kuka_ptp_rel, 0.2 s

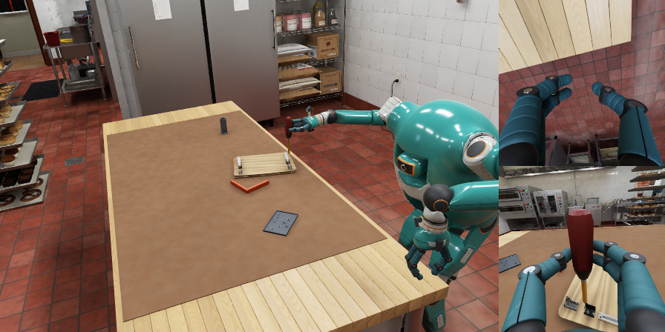R joints -27 44 52 112 138 -26 19, 368 -594 965, 100 6 -5, 6 -100 -1, 24, tips 0 -21 145, 12 21 146, -12 21 146. L joints 70 105 -47 118 -79 80 -161, 410 399 893, 0 0 -100, -96 27 0, 29, tips 0 24 145, 12 -22 146, -12 -23 146. Torso joints 402. Base. Camera 1092 1040 1669, -26 -85 -45, -94 33 -7

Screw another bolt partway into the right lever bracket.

R: PTP_REL {A1 0.28, A2 1.32, A3 -1.14, A4 1.31, A5 -0.47, A6 -0.18, A7 0.62}
R: GRIP(9.0)
